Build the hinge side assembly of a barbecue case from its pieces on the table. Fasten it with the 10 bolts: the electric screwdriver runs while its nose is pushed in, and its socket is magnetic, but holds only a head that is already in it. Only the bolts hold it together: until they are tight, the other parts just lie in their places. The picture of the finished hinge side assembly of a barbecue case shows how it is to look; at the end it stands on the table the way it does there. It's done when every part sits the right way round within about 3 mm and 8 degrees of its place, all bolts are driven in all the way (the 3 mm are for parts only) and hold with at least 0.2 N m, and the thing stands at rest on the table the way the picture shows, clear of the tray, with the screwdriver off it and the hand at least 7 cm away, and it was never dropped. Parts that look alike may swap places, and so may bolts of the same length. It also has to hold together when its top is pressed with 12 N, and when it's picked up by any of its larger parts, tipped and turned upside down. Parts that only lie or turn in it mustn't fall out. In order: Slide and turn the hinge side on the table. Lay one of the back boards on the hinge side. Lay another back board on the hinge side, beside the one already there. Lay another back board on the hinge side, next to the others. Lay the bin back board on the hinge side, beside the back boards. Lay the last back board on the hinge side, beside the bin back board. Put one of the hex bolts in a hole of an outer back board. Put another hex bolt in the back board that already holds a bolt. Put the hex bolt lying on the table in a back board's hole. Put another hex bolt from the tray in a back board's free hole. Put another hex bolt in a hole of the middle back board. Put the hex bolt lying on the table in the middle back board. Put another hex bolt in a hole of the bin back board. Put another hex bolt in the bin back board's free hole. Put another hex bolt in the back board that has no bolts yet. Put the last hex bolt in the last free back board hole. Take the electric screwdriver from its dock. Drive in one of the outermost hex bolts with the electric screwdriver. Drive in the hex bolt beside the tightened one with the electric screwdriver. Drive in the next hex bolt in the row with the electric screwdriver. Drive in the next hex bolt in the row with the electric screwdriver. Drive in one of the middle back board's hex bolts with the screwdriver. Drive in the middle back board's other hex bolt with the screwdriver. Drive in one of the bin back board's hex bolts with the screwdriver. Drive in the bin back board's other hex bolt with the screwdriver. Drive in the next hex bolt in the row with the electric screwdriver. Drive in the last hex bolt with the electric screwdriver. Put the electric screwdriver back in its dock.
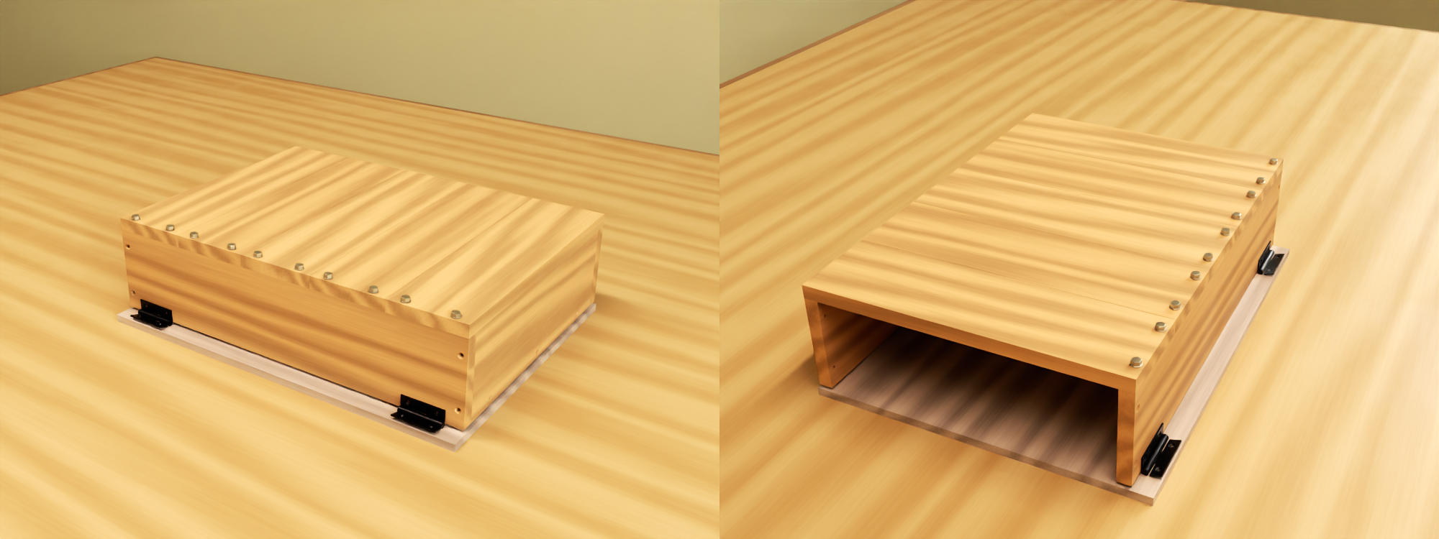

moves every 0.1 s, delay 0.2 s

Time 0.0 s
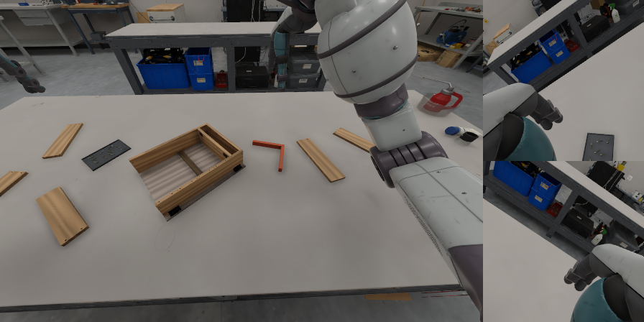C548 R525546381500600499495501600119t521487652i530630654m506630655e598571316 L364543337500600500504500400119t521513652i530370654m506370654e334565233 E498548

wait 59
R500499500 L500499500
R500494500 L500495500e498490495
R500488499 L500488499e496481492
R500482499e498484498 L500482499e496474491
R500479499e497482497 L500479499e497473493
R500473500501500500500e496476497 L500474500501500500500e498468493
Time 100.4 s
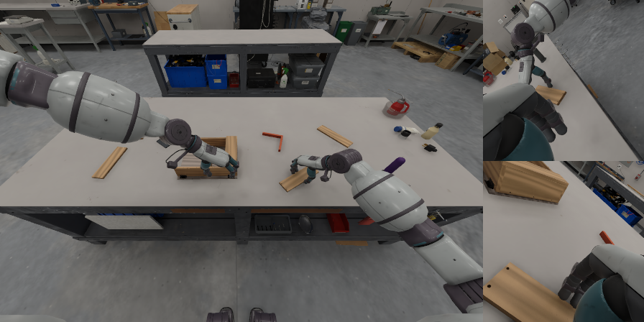C551 R572668366499600502436498577055t521519653i530595655m506594654e639614244 L476635348503600509400503499072t521488653i530396655m506396655e371509307 E500550

R489506476498479501500m500497500
R489506475498479501500
R489505475498479500500
R489506475499479500500
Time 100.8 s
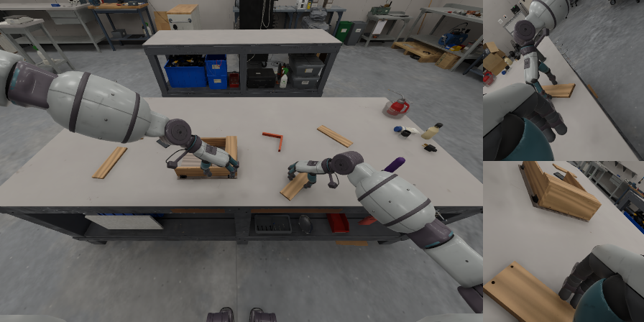C551 R569669358498600501418498557056t521519653i529596655m506593654e642611244 L476635348503600509400503499072t521488653i530396655m506396655e371509307 E500550

R489505476499479500500
R490505476498479500500
R490505476498480500500t501510499i501491499m500499500
R490505476498480501500t501506500i501493500m500501500
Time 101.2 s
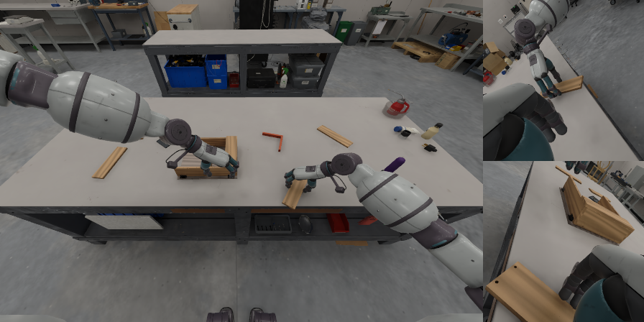C550 R565668349498600501406498533056t520518653i529595654m506593654e644609245 L476635348503600509400503499072t521488653i530396655m506396655e371509307 E500550

R491505478498482500500
R492505481498485500500
R494505486499489500500
R496505490499492500500t504508500i500495500m500499500
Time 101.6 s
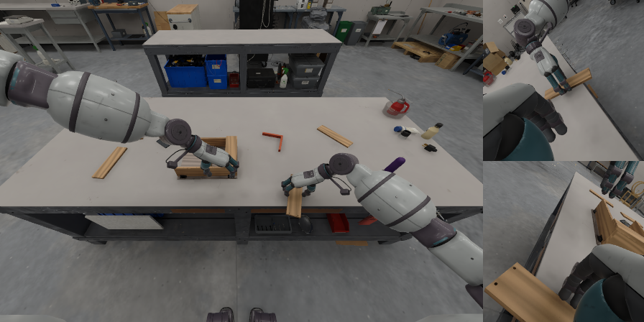C551 R561668341498600500400498509057t518517653i530595655m506594654e644608246 L476635348503600509400503499072t521488653i530396655m506396655e371509307 E500550

hold
hold
R499504497t506509500i500495499
Rt506510500
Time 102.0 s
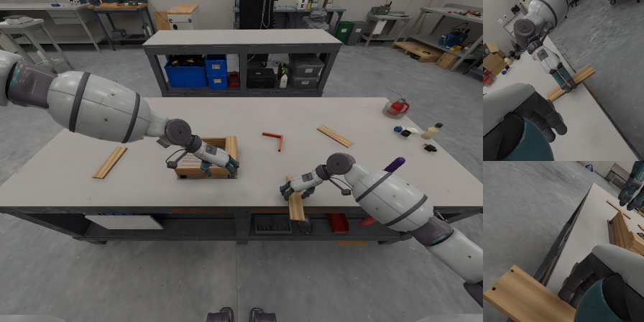C550 R560669339499600500400499500057t517516653i530594655m506594654e643608247 L476635348503600509400503499072t521488653i530396655m506396655e371509307 E500550

Rt506511499i500494499m500499500e486519491
hold
Rt504510499
hold
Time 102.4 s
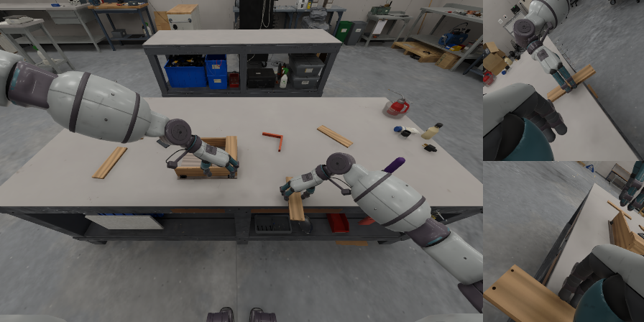C551 R560669338498600500400498500057t519517653i530594655m506594654e640613245 L476636348503600509400503499072t521488653i530396655m506396655e371509307 E500550

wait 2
Rt502505500i500497500
Rt499500500i500499500m500499500
Rt500499500i500501500m500501500
hold
Rt501499500i500501500m500502500
Rt501498500i500501500m500502500
